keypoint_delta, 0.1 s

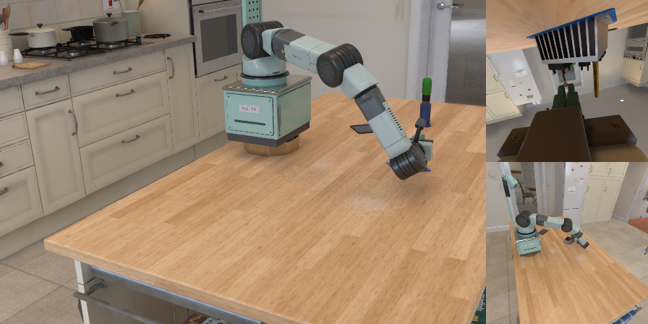R 506 542 1640, 40 2 92, -92 0 40, 6. Camera 642, -1 34 94, 100 4 0

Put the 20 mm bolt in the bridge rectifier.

R500502500494500503506500497
